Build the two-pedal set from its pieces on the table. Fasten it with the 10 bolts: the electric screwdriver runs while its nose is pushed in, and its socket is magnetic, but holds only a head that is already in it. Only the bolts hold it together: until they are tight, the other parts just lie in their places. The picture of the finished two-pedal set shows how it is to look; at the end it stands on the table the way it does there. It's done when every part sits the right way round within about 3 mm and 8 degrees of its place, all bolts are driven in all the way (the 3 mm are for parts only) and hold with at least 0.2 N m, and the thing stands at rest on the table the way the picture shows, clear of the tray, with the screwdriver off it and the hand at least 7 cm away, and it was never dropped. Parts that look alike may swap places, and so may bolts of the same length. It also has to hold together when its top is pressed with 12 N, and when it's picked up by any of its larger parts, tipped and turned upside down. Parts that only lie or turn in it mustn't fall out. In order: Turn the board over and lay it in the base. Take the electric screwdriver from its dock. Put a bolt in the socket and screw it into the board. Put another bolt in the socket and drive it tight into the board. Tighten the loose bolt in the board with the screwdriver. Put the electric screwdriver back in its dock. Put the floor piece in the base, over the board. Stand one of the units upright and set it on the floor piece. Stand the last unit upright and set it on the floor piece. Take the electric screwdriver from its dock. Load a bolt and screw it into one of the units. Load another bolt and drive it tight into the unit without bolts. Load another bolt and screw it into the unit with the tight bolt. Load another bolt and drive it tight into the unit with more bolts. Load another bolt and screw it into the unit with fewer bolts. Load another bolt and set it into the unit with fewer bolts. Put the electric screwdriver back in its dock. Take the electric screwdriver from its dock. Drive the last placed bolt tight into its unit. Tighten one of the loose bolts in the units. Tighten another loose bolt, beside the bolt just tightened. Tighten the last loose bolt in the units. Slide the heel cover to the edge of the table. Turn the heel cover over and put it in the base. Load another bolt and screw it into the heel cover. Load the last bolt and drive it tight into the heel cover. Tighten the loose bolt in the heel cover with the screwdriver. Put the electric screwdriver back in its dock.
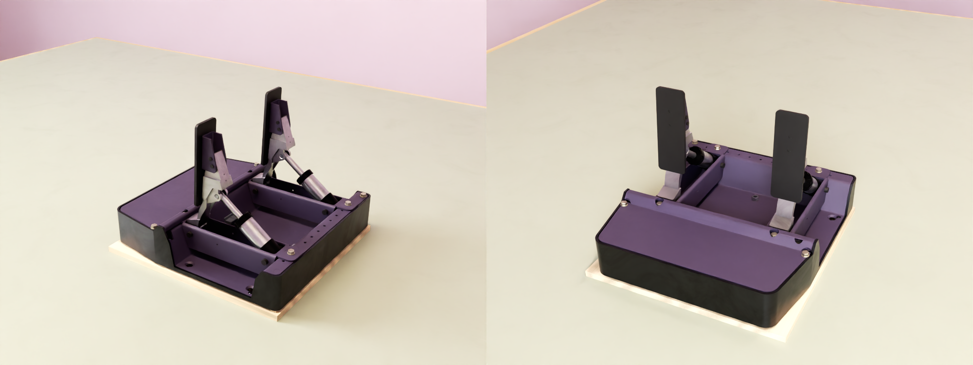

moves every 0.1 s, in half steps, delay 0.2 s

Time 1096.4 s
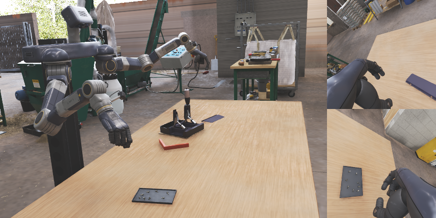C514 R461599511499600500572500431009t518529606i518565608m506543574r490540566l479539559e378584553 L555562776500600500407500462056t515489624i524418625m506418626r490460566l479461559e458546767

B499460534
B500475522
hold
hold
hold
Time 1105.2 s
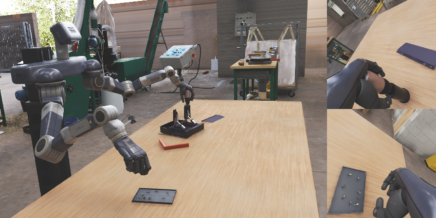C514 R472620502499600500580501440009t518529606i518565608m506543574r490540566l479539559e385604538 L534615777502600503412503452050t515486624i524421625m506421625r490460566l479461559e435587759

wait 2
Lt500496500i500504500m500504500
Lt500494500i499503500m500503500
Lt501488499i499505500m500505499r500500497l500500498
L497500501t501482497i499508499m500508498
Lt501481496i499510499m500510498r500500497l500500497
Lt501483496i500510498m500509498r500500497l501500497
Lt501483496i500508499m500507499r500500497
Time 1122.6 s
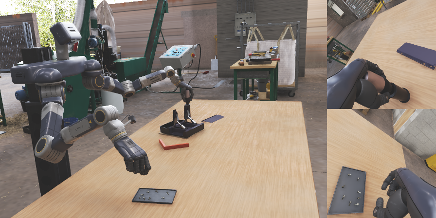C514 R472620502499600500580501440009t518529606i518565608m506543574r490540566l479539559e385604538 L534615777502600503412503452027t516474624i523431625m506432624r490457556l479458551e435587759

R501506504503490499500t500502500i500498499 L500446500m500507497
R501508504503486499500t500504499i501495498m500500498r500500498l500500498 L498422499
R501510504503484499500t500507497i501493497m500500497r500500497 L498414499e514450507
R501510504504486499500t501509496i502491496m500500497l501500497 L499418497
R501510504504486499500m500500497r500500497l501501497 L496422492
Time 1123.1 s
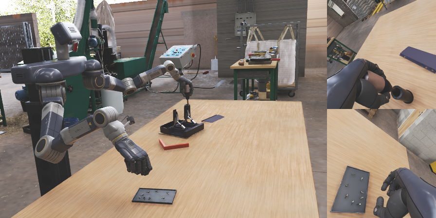C514 R473622503500600502586501448003t518534605i519560606m506543572r490540564l479539558e384605538 L534601777502600503412503452028t516474624i523431625m507432624r490457556l479458551e437579760

R502508507503484499500t500505499i500496499m500500497r500500497 L493424483500502500500
R502510507503484499500t499495503i498506504m500500502r500500502l499500503 L486436455500508500500
R502512507503484499500m500499504r500501503l500499504 L482448424500514500500e502486501
R502512507504484499500t499494503e502496501 L480458406500516500500
R502510507504482499500m500500502r500500502 L480462404500518500500
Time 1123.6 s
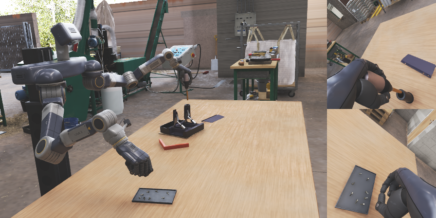C514 R474624505500600505591502460000t518538604i519557606m506543570r490540563l479540557e384606538 L533585770502600503411503455028t516474624i523431625m507432624r490457556l479458551e439572760

R502508507504482499500m500501501l500500501 L480468404499518502500
R502510507504484499500 L480476406499518502500
R502508507503484499500m500501501 L480474404500520500500
R502510507503484499500 L479474402497520501500e520492484
R502512507503484499500 L476476397497520501500
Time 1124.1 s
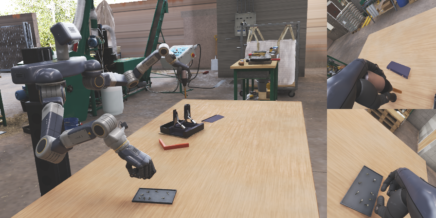C514 R475628507499600508597503477003t517534606i518561608m507543574r490540566l479539560e385605538 L528576741502600503404503473027t516474624i523431625m507432624r490457556l479458551e442570758

R502510507503484499500 L474480398499518502500
R502510507504484499500 L472482397499518502500e527490476
R503510510504484499500 L472482397499520502500
R503510510503484499500 L472482397499520502500
R502508507503484499500 L474480398500520500500e531484464
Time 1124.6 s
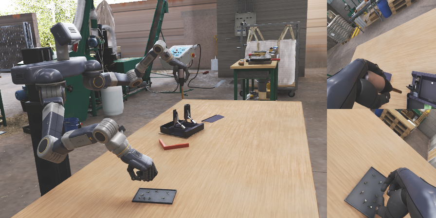C514 R476631510498599511600503492003t517534606i518561608m507543574r490540566l479539560e387605538 L522571713501600502400502491027t516474624i523431625m507432624r490457556l479458551e449568752

R502510507504482499500 L473482400500518500500
R504512508504482499500 L473484402499518502500
R503514510503482499500 L475486400499520502500e533486454
R504510508503484499500e512498496 L476486399497520501500
R501508509503484499500 L473488395497520501500e532484445
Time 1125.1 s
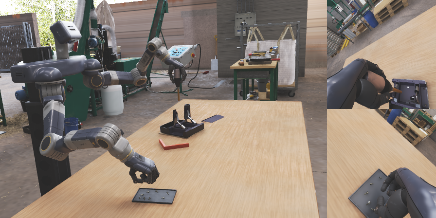C514 R478634512496599514600503509003t517534606i518561608m507543574r490540566l479539560e390602538 L515567685501600502400501509027t516474624i523431625m507432624r490457556l479458551e458564741

R499508508504484499500 L473490395500520500500
R502506507503486499500 L474490398500520500500
R501510509503486499500 L474498402499518502500t501482495e523488438
R503506510503484499500 L476498403497518501500
R501506509504484499500 L478500404498518499500
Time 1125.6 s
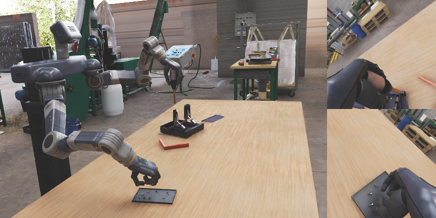C514 R478637514495599516597501523003t517534606i518561608m507543574r490540566l479539560e393601538 L509566657500600502404500527027t516474624i523431625m507432624r490457556l479458551e466560725

R502504507503488499500 L482500418498516499500
R502506507502490501500 L485502438500512500500e508494458
L491500465500508500500
R499500504500498500500
hold
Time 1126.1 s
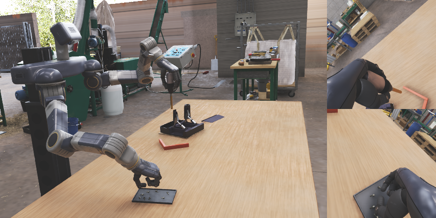C514 R479639515493598518594501533003t517534606i518561608m507543574r490540566l479539560e396599538 L505567637500600502408499539027t516474624i523431625m507432624r490457556l479458551e469558713

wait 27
Lm500507498
hold
hold
hold
hold
hold
hold
Lt502482495
hold
hold
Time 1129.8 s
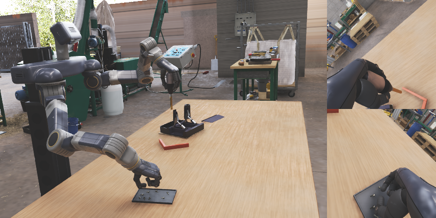C514 R479639515493598518594500534003t517534606i518561608m507543574r490540566l479539560e397598538 L505567637500600501408499540027t516474624i523431625m507432624r490457556l479458551e469558712

hold
hold
hold
hold
hold
hold
Lt501482495
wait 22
R496502505
R495506507
R494514513
R492520516
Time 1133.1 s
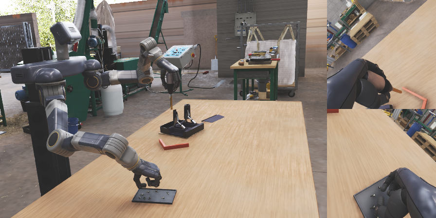C514 R479640516493598518594500534003t517534606i518561608m507543574r490540566l479539560e396599538 L505567637500600501408499540027t516474624i523431625m507432624r490457556l479458551e469558712

R493522514
R492520512500502500500
R493518508
R496516505
R499512502
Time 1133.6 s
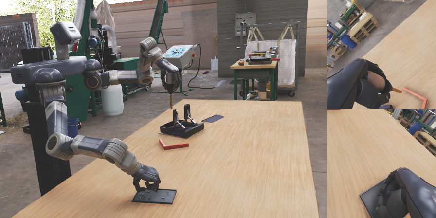C514 R477646519493598518594501533003t517534606i518561608m507543574r490540566l479539560e394604540 L505567637500600501408499540027t516474624i523431625m507432624r490457556l479458551e469558712

R499508502
hold
hold
R497506501
Rt500499501
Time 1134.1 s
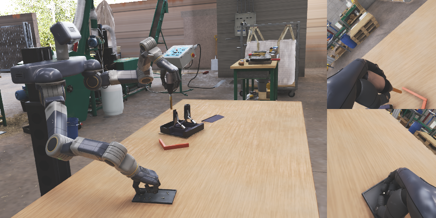C514 R478648519494598518594500533003t517534606i518560607m507543574r490540566l479539560e394604541 L505567637500600501408499540027t516474624i523431625m507432624r490457556l479458551e469558712

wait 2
Rt500499502
Ri500501501
Rt500501500i500499500
Rt500503499i500497499m500500498r500500499l500500498
Rt500504498i500496498m500500497r500500497
Rm500500497l501500497
Ri500498500m500500497r500500497
Rt500501500m500500497r500500497l501501497
Rt500501501i500499501m500500497
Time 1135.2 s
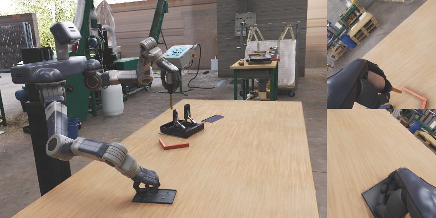C514 R478648519493598518594500533000t518537604i519557606m507543571r490540563l479539558e394604541 L505567637500600501408499540027t516474624i523431625m507432624r490457556l479458551e469558712

Rt500502500i500498500m500500497r500500497l500500498
Rm500500497r500501497l500500498
Rt500502500m500500497l500500498
Ri500499500m500500497r500501497l500500498
Rl500501498
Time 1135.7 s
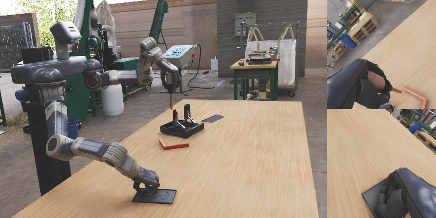C514 R478648519494598518594500533000t518539604i519554605m507544567r490541559l479540554e394604541 L505567637500600501408499540027t516474624i523431625m507432624r490457556l479458551e469558712

Rt500501500i500498500m500501498r500501498
hold
Rt500502500m500501499r499501499l500501499
Rr499501499
hold
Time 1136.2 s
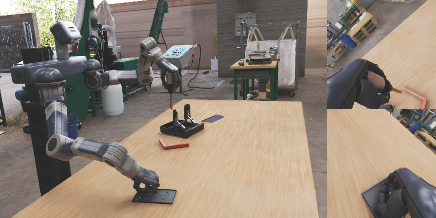C514 R478648519494598518594500533000t518540604i519554606m507544563r490542556l479541551e394604541 L505567637500600501408499540027t516474624i523431625m507432624r490457556l479458551e469558712

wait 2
R497502503t500501500i500499500m500500501r500500501l500500501
R497500503
R497496503m500500502r500500502l501499502
R497492503m500500502
R499488504t500500501m500499502r500499502l501499502
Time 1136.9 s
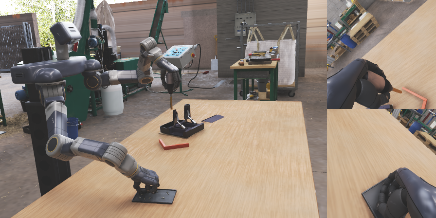C514 R478648519494598518594500533000t518540604i519554606m507545563r490543556l478542551e394604541 L505567637500600501408499540027t516474624i523431625m507432624r490457556l479458551e469558712

R499486504i500499500m500499502r500499502
R497482501m500500502r500499502
R497482501t500501500l500500501
hold
Rm500500501
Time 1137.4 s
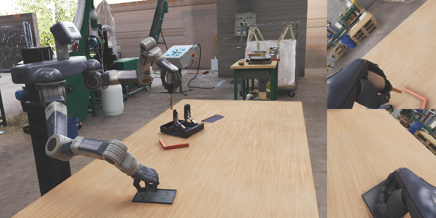C514 R477645519493598518594501533000t518540605i519554607m507544567r490541559l479540554e394604540 L505567637500600501408499540027t516474624i523431625m507432624r490457556l479458551e469558712

hold
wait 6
Lm499507497
hold
hold
hold
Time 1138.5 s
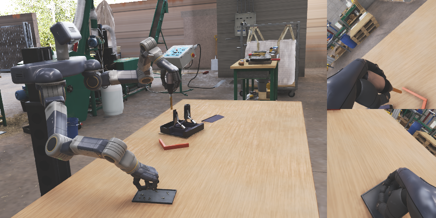C514 R478644519493598518594501533000t518540605i519554607m507544568r490541560l478540554e394604540 L505567637500600501408499540027t516474624i523431625m507432624r490457556l479458551e469558712

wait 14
R499492502 L497496501
R497482501 L495498496t500483495
R499470510493498502500 L493500489
R503464535477496505500 L491502482
R508464562461494508500e485512501 L488502479
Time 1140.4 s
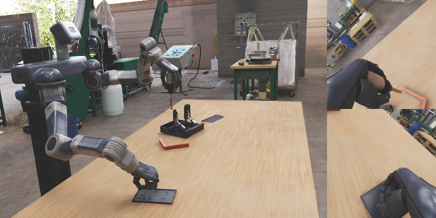C514 R477642519493598517594501533000t518540605i519554607m507544568r490541560l478540554e394603540 L505567636500600501408499539027t516474624i523431625m506432624r490457556l479458551e470558711

R510468582451492508500 L488502479
R508472592444488508500 L488502479
R508470598442484503500 L487502476
R507470602444480496500e515500505 L488502475
R506472606446474490500 L486502472
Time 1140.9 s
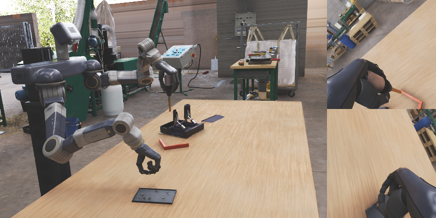C514 R479634536487596475591522536000t518541605i519554607m507544568r490541560l478540554e392606541 L503568629500600501408499540027t515474624i523431625m506432624r490457556l479458551e470558705

R504474605446470486500 L486500474500500500500e499492478
R503474601452468481500e518502510 L487500476t502483496
R501474596458466475500 L487500476
R500472593464462469500 L486500474t502483495
R498476592469460466500e488514504 L486504474
